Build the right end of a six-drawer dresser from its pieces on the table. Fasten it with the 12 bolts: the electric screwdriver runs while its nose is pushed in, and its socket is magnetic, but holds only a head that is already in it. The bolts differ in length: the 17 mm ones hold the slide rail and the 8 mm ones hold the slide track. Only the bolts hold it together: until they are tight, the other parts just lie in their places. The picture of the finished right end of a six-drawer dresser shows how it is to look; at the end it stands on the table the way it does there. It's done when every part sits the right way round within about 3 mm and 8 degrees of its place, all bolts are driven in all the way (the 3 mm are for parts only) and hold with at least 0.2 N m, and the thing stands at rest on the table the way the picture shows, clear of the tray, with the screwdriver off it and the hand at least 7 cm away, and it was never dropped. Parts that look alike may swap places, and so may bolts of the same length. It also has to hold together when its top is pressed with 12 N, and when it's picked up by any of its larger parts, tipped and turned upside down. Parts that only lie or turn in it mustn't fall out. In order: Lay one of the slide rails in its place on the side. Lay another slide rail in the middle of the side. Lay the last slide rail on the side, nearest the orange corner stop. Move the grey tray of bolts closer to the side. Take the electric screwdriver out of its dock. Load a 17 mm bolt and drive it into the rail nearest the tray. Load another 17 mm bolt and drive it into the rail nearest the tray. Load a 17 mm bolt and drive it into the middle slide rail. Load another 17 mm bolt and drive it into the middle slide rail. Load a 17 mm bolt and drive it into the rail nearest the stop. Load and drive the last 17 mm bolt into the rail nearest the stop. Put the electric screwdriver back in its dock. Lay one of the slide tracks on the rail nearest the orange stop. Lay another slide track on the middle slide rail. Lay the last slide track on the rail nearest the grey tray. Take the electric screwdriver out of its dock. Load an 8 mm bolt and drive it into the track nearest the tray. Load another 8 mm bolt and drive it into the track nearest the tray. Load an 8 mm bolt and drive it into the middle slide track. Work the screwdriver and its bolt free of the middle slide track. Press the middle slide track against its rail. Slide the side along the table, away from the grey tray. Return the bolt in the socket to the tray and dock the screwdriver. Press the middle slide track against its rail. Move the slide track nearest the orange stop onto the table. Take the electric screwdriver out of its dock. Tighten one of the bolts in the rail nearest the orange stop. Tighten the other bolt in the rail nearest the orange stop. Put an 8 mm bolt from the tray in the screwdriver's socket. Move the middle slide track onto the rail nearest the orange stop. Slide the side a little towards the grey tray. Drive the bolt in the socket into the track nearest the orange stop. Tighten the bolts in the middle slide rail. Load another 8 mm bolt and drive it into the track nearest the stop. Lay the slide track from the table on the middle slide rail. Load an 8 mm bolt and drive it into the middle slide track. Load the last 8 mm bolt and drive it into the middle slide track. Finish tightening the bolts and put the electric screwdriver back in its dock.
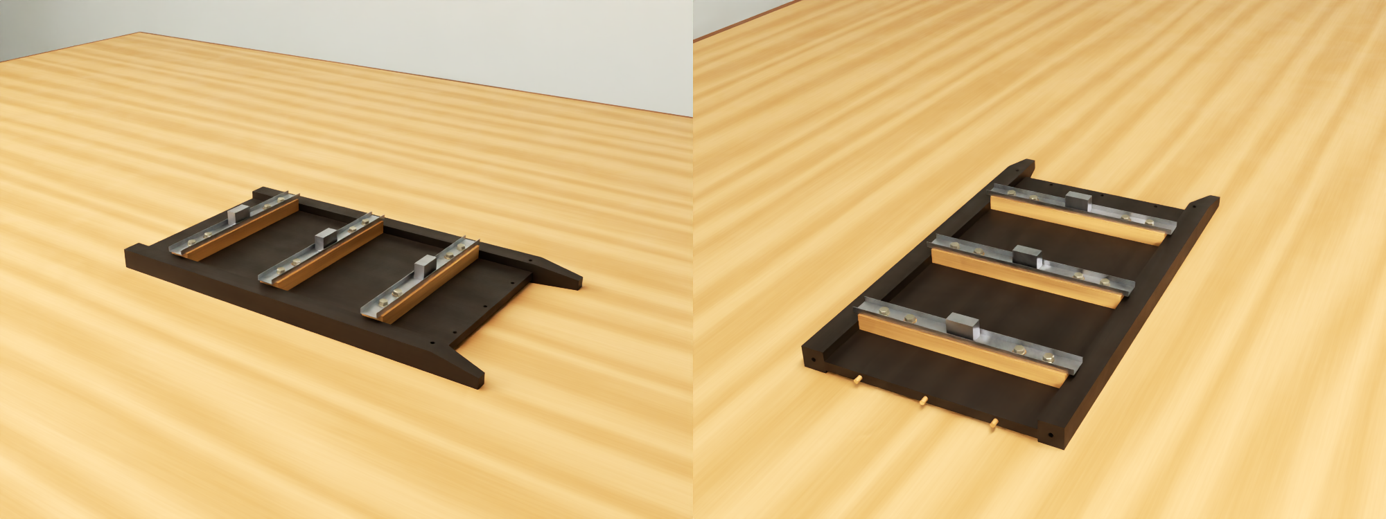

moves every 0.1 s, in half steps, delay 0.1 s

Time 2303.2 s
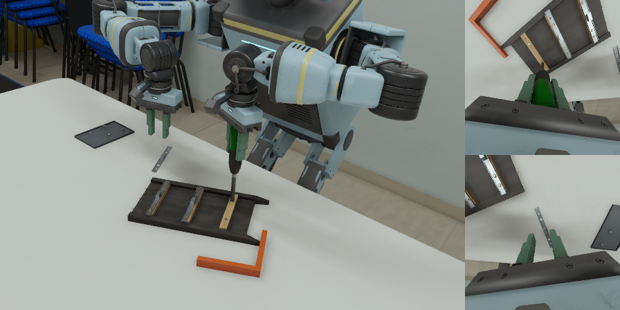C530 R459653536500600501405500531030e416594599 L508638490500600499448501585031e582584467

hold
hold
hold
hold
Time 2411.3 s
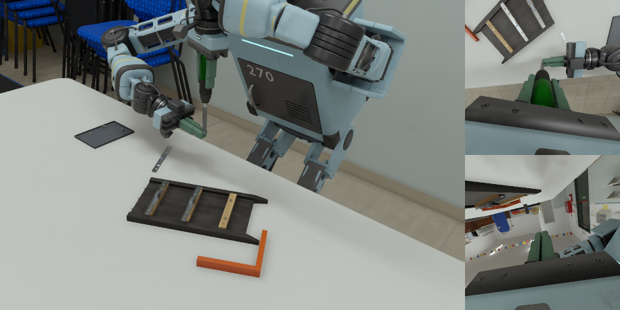C530 R489646528578514439562500578001e416625631 L488611527501600500448500585031e550566483

hold
hold
hold
hold
hold
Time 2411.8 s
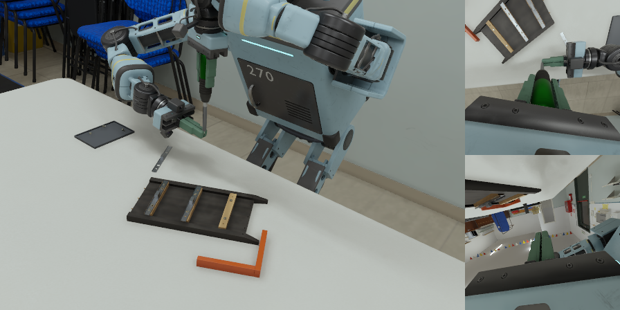C530 R489646528578514439562500578001e416625631 L488611527501600501448500585031e550566483

hold
hold
hold
hold
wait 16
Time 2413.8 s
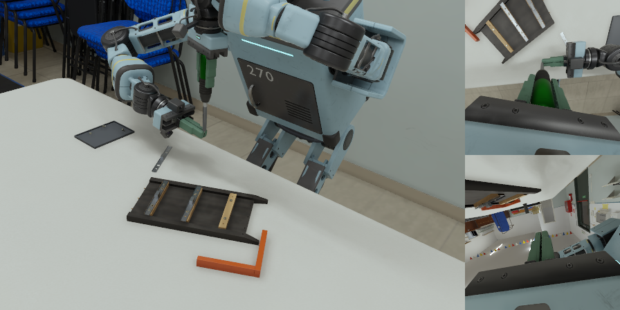C530 R489646528578514439562500578001e416625631 L488611527501600501448500585031e550566483

hold
hold
hold
hold
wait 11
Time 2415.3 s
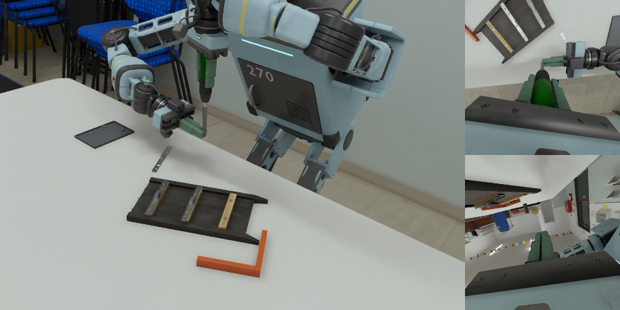C530 R489646528578514439562500578001e416625631 L488611527501600501448500585031e550566483

hold
hold
hold
hold
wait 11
